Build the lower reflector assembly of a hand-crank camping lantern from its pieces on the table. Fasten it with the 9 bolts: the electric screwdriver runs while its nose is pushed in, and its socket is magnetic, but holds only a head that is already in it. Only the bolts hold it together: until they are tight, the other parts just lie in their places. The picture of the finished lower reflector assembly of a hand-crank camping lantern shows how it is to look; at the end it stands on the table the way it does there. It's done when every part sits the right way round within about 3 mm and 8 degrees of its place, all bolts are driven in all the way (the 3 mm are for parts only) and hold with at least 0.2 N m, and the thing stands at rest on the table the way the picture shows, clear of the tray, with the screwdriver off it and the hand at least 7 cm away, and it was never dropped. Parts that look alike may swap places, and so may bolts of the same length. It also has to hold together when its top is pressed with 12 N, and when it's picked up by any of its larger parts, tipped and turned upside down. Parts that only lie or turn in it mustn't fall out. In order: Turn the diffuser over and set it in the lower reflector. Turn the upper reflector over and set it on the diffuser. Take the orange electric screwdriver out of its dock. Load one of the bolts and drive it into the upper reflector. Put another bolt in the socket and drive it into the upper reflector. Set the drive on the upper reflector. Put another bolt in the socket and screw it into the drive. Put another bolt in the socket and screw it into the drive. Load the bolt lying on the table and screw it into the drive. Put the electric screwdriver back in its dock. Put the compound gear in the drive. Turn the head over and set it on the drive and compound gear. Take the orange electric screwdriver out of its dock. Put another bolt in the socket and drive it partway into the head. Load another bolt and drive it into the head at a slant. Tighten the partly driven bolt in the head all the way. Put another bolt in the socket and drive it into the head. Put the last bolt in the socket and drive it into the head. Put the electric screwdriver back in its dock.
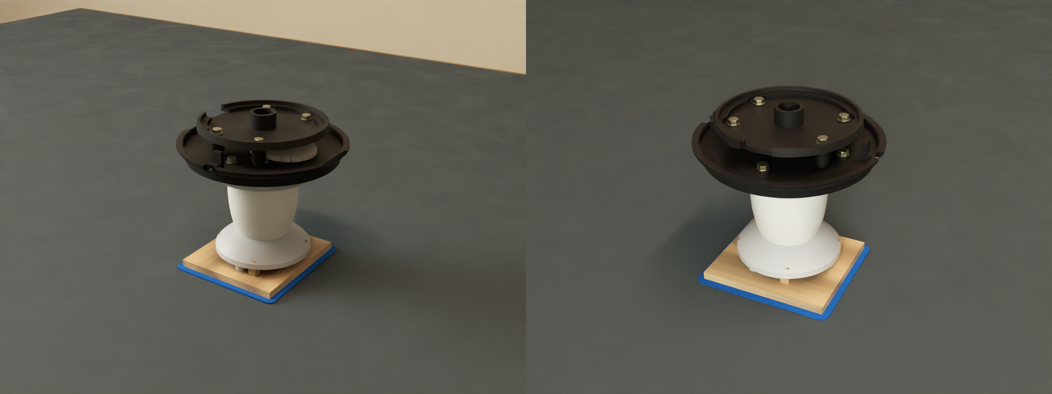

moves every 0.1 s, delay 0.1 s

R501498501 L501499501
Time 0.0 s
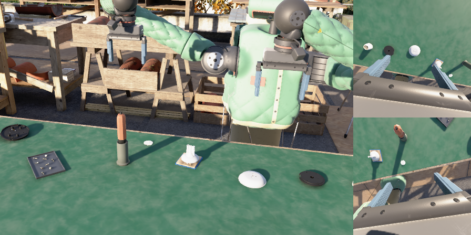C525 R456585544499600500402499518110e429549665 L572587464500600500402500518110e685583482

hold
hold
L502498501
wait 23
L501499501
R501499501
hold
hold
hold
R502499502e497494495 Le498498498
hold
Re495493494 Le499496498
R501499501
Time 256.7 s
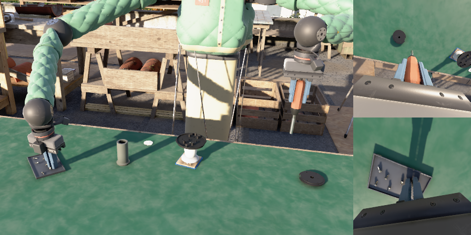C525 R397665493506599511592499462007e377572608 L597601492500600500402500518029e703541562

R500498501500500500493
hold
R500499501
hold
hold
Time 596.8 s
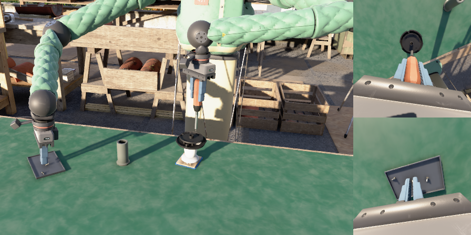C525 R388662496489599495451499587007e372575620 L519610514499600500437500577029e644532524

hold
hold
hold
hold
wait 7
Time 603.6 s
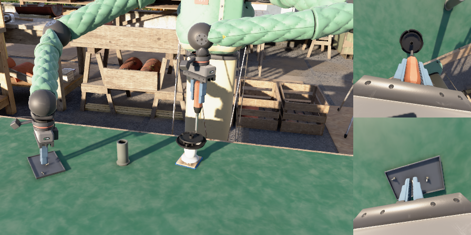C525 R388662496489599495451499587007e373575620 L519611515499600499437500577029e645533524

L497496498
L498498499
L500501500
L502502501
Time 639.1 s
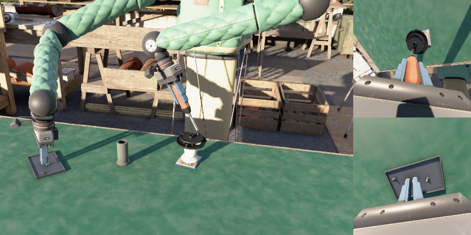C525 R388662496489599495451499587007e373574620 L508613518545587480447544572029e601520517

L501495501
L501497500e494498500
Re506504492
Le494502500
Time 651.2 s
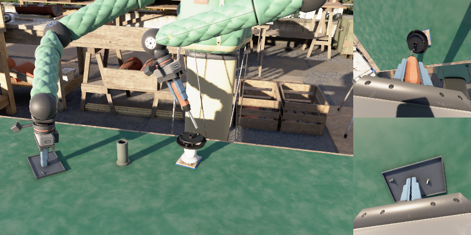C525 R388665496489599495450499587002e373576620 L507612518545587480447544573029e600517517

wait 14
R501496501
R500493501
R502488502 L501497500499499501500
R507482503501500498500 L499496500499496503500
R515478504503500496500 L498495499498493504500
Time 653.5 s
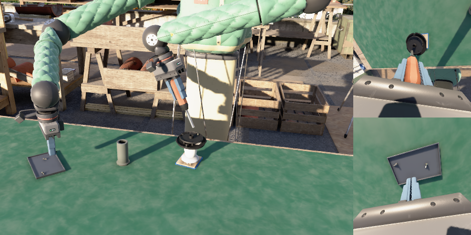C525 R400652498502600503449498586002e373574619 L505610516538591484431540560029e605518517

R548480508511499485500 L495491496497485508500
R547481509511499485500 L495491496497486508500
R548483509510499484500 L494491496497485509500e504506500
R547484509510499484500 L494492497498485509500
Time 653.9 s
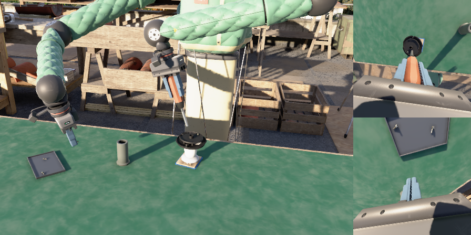C525 R420644502524595519447497585002e377575613 L502607513529595487415532541029e609520517

R546485508510499485500 L495493497499485508500
R547488509510499485500 L495493496499485508500
R547487508510500485500 L494492496499485508500
R545489508510500485500 L495492497499485508500e503507500
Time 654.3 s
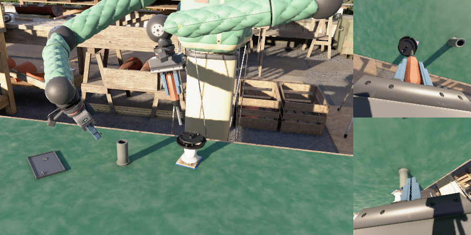C525 R440638505545583532445497584002e383581609 L499604511520598491404521519029e612523517

R545490509510499484500e521519483 L495493496500485507500
R545492510510499484500 L495493496501485507500
R546492508510500485500 L495492496501484508500
R546496508510500485500 L495495497501485507500
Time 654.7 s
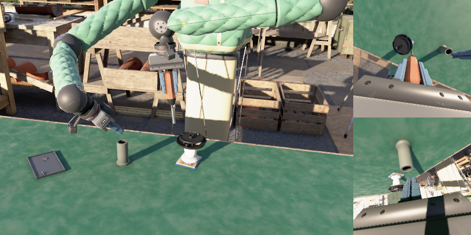C525 R459635507562565544444498583002e390589605 L496602510510599495401510496029e616524518

R546496508509499484500 L494494497501486507500
R543499508509499485500 L493496498501488506500
R538500507508500487500 L492499499501491504500
R531499506507500489500 L491500501500495502500
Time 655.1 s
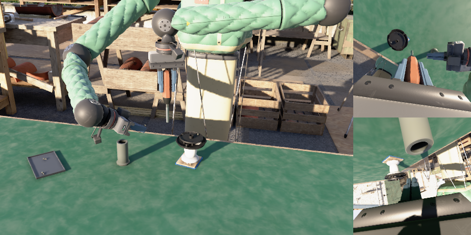C525 R479634510574543552443500582002e401599602 L493601508502600499403501477029e617528518

R521500505505500493500e517510491 L493500502500498501500
R513499503502500496500 L496499501
hold
L501498501
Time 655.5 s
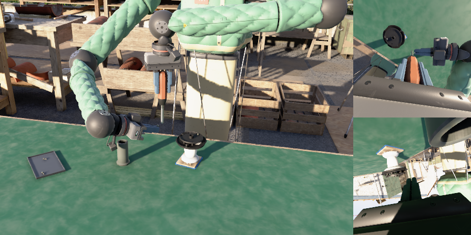C525 R486634511578532554443501582002e404602601 L490602508500600499404500474029e615529518

hold
hold
hold
hold
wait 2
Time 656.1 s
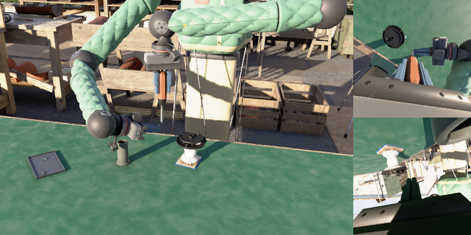C525 R486634511578533554443501582002e404602601 L490602508500600499404500474029e615529518

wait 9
L500498501
L498498502
L497498503
L497499503
L498499502
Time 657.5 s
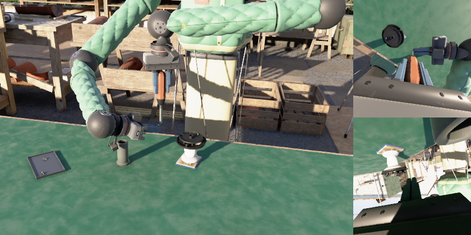C525 R486634511578533554443501582002e404602601 L489602509500600499404500474029e613529517

L498500502
L499500502
L500501502e494503500
L500502502
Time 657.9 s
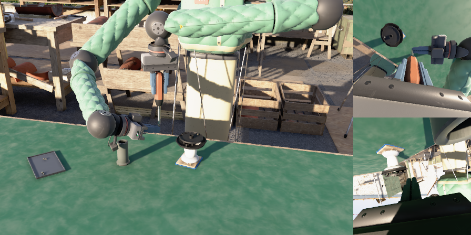C525 R486634511578533554443501582002e404601601 L487603509500600499404500474029e612529517

R501498501 L500502502
L501503502
R501498501 L501498501
hold
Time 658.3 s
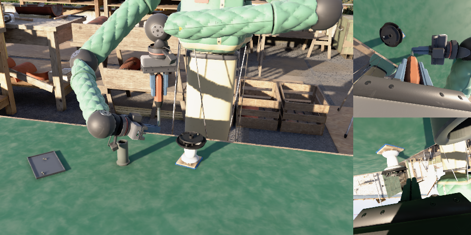C525 R486634511578533554443501582002e404601601 L487605509500600499404500474029e612530517

hold
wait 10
R501499501500500500514
R501499501500500500510
hold
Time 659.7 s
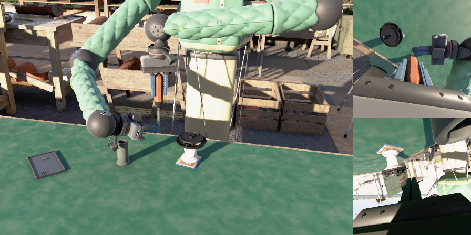C525 R486634511578532554443501582005e404601601 L487605509500600499404500474029e612530517

hold
hold
hold
hold
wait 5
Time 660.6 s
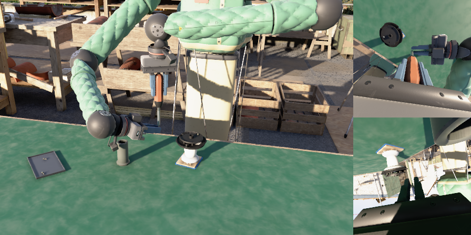C525 R486634511578532554443501582012e404601601 L487605509500600499404500474029e612530517

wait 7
L501497501
R499499500 L501494501
R496499498 L501492500
R491499496498499500500 L502489500500501500500
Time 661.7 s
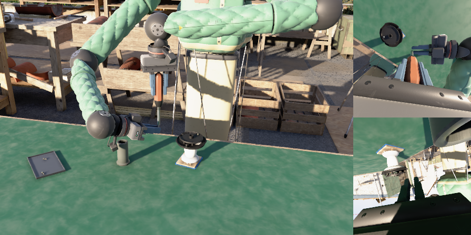C525 R485634511578532554443501582012e404601601 L487603509500600499404500474029e612529517

R488500495495498500503 L504488500500503500500
R485499495492497499500 L507489500500507500500
R483498496489496498500 L509491500500511500500
R482498499486495497494 L511495499500514500500
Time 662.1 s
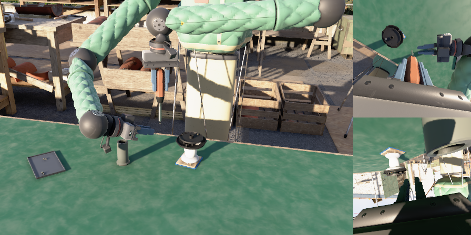C525 R478635508576537553439511579015e403599601 L489600509500600499401500484029e614527518

R482497501484494497500 L512499499500515500500
R482497501483493497500 L513501499500516500500e507502501
R482497500483493497500 L514500499500517500500
R482497501484492497500 L514500498500517500500
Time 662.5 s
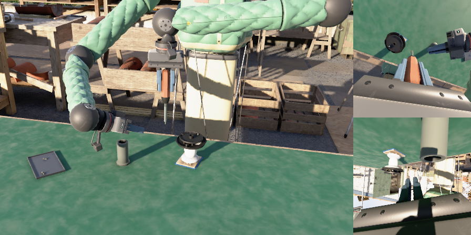C525 R470634508573547550433533567007e399596604 L494600508500600499400500508029e619527518

R482497502485492497500 L513501498500516500500
R481497500484492497500 L514500497500517500500
R482498499484492497500 L514499498500517500500
R483499500485491498500 L513500499500516500500e507501501
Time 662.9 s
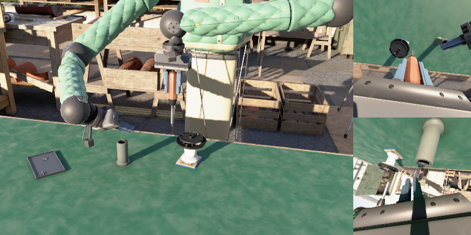C525 R461634508569555547428550548007e395594606 L499602506500600499406500533029e625527519

R481500500485490498500 L513501499500517500500
R481500500485490498500e496494497 L513500498500517500500
R481499501485490498500 L513500498500517500500
R481501501485490498500 L513500498500516501500
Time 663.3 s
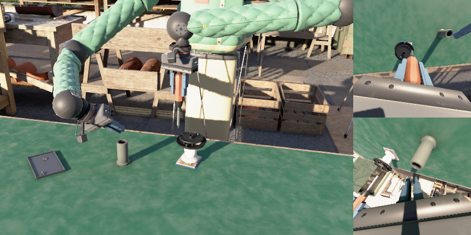C525 R453635508564563543424560525007e390592608 L504603505500600499417500556029e629527520

R481502501485489499500 L514500499500516500500
R482502501485489499500 L513502499500515500500e505502501
R482501501486489499500e499495499 L510505499500513500500
R481502501487489499500 L506508499500509500500
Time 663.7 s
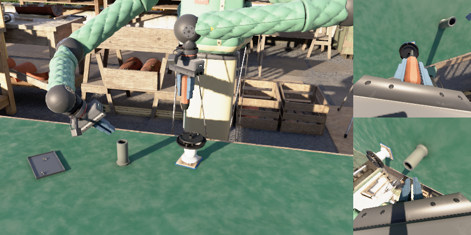C525 R444637508559571538424564498007e387591612 L509605504499600500432500574029e634527520

R481501499486488499500 L503508499500506500500
R482505500487487499500 L502510500
R482502499487488500500 L501504499
R482502500487488500500
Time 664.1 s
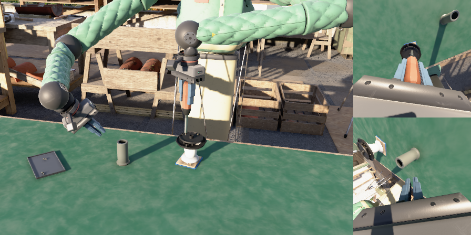C525 R435639507553578533427562471007e384588614 L509609503500600500436500577029e634528521

R482502501487487500500
R483502501488487501500
R482502501488487501500
R481503500488486501500 L501498501
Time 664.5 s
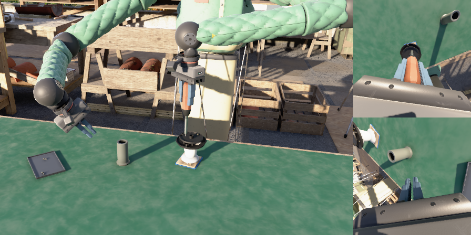C525 R427641507546584528436554446007e381586617 L509609504500600500436500577029e634528521

R482503500489486501500
R482502500489486501500
R481502500489486501500
R481504500490486502500
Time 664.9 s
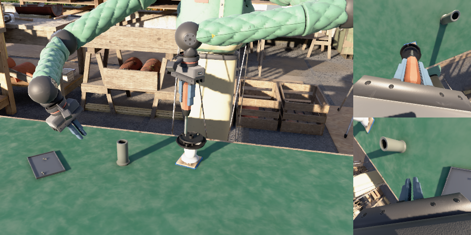C525 R418643507540589523449542425007e378584620 L509609504500600500436500577029e634528521

R481505500490485502500
R481505500490484502500
R481505500490485502500
R481505500490485503500
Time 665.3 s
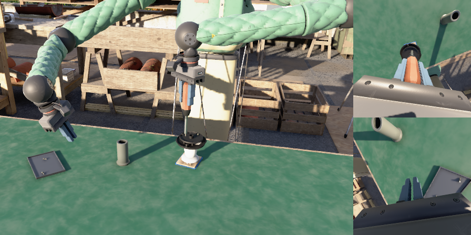C525 R409646506533593517467528410007e376582623 L509609504500600500436500577029e634528521

R482506500491485503500
R482506500492485503500e499496497
R481506500491484503500
R480506500492484504500
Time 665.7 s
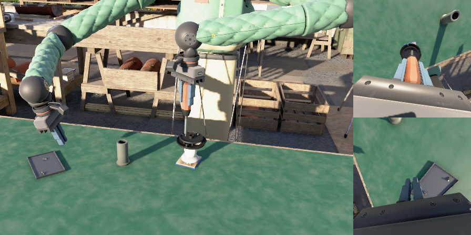C525 R400649506525596511489515402007e373580625 L509609504500600500436500577029e634529521

R481508501492484504500
R481508500492484504500
R482509500493485504500
R484511500494486504500
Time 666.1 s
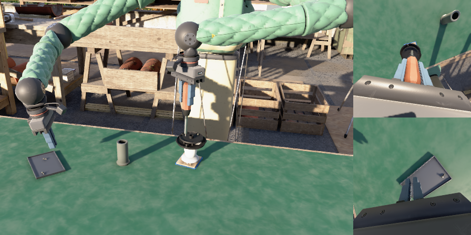C525 R392654505517598506513503401007e372579628 L509609504500600500436500577029e634529521

R487513501495488503500
R492513500497492502500
R495513500498496502500
R499510500499498501500
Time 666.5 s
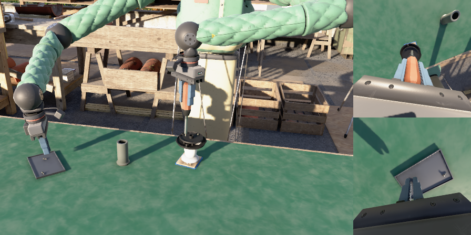C525 R387660505513599503526499403007e372580629 L509609504500600500436500577029e634529521

R500506500
R501502500
hold
hold
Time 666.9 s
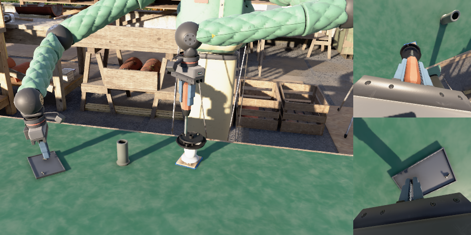C525 R387663505513599503526499404007e372581628 L509609504500600500436500577029e634529521

hold
hold
hold
hold
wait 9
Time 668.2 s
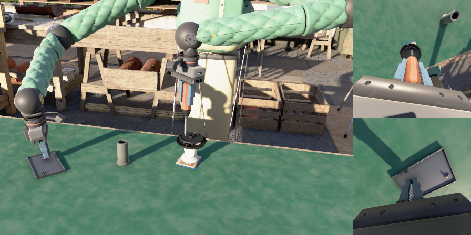C525 R387663505513599503526499404007e372581628 L509609504500600500436500577029e634529521

hold
hold
hold
hold
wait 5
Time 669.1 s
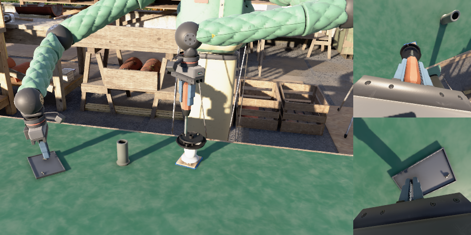C525 R387663505513599503526499404007e372581628 L509609504500600500436500577029e634529521

hold
hold
hold
hold
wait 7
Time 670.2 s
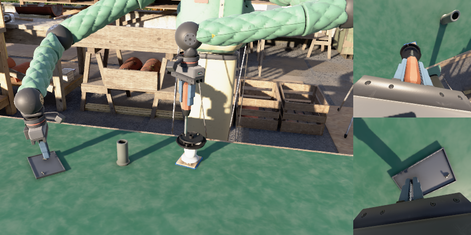C525 R387663505513599503526499404007e372581628 L509609504500600500436500577029e634529521

hold
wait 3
L501498501
L500501499
L498504498
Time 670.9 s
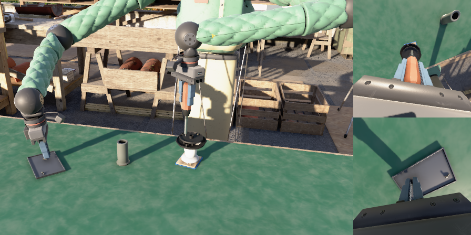C525 R387662505513599503526499404007e372581628 L509610503500600500436500577029e634529520

L499505499
L501504501
L501502501
L501501501
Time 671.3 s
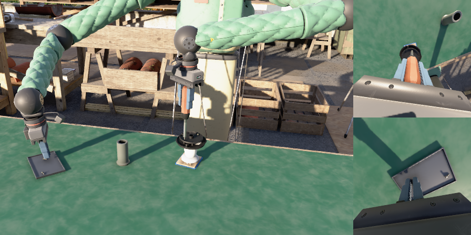C525 R387663505513599503526499404007e372581628 L508612503500600500436500577029e633530520

hold
L501499501
L501499501
hold
L501500502
hold
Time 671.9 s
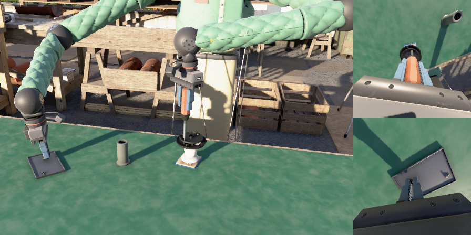C525 R387663505513599503526499404007e372581628 L508613503500600500436500577029e633531520

L501501501
hold
hold
hold
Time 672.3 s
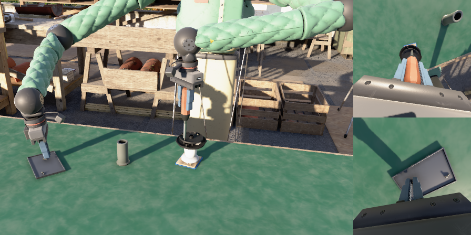C525 R387663505513599503526499404007e373581628 L508613503500600500436500577029e633531520

hold
L502499501
L503498502
L503499501
L502498500
L500498500
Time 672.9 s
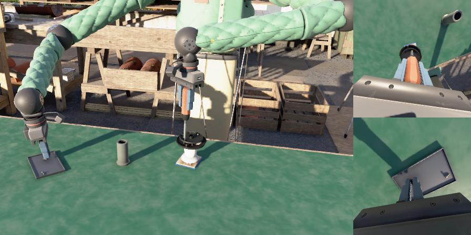C525 R387663505513599503526499404007e372581628 L509613503499600500436500577029e633531521

L498499501
L499499503
L501498504
L503498503
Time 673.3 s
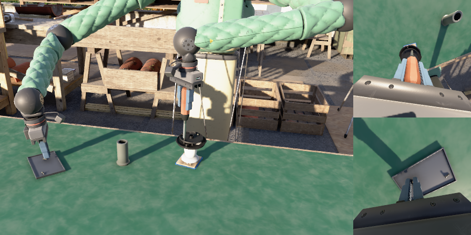C525 R387663505513599503526499404007e372581628 L508613503500600500436500577029e633531520

L504498501
L503498499
L501498499
hold
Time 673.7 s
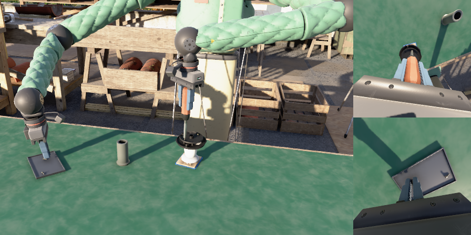C525 R387662505513599503526499404007e372581628 L509613503499600500436499577029e633531521

L500498501
hold
hold
L501498502
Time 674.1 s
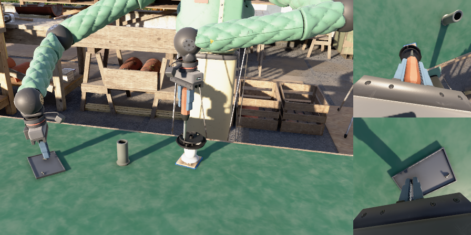C525 R387663505513599503526499404007e372581628 L508613503500600500436500577029e633531520

L501498501
hold
L501498501
hold
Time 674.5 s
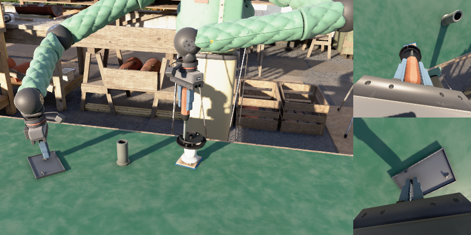C525 R387662505513599503526499404007e372581628 L508613503500600500436500577029e633531520

hold
hold
hold
hold
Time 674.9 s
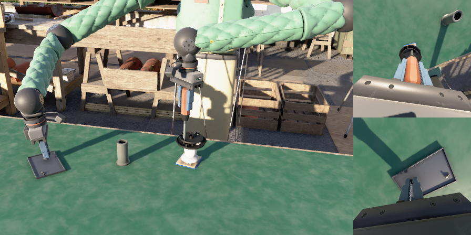C525 R387663505513599503526499404007e372581628 L508613503500600500436500577029e633531520

L501499500
L501500499
L501501499
L502500500499500501500
